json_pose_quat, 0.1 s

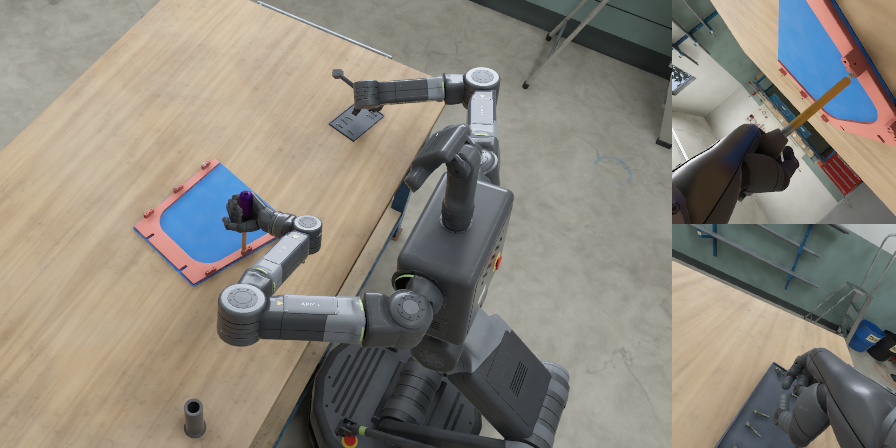R 466 -516 31, 23 -5 -97, -12 -99 3, 0, tips 17 36 106, 19 58 108, 6 44 74, -10 40 66, -21 39 60. L 557 120 167, 81 58 -10, -56 81 18, 0, tips 35 -62 103, 20 -36 71, 6 -34 71, -9 -30 67, -21 -28 66. Base. Camera -3 1028 1631, 17 -57 -80, -89 -44 12
{"right": {"position": [0.466, -0.516, 0.031], "rotation": [0.020, 0.991, -0.057, 0.118], "gripper": 0.000, "thumb": [0.017, 0.036, 0.106], "index": [0.019, 0.058, 0.108], "middle": [0.006, 0.044, 0.074], "ring": [-0.010, 0.040, 0.066], "little": [-0.021, 0.039, 0.060]}, "left": {"position": [0.557, 0.120, 0.167], "rotation": [0.617, -0.162, 0.723, 0.266], "gripper": 0.000, "thumb": [0.035, -0.062, 0.103], "index": [0.020, -0.036, 0.071], "middle": [0.006, -0.034, 0.071], "ring": [-0.009, -0.030, 0.067], "little": [-0.021, -0.028, 0.066]}, "base": [0.000, 0.000, 0.000]}

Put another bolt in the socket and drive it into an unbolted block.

{"right": {"position": [0.466, -0.514, 0.031], "thumb": [0.017, 0.035, 0.106]}, "left": {"position": [0.556, 0.121, 0.169], "rotation": [0.615, -0.162, 0.724, 0.265], "thumb": [0.034, -0.065, 0.102], "index": [0.021, -0.044, 0.056], "middle": [0.005, -0.045, 0.056], "ring": [-0.010, -0.043, 0.051], "little": [-0.022, -0.039, 0.048]}}
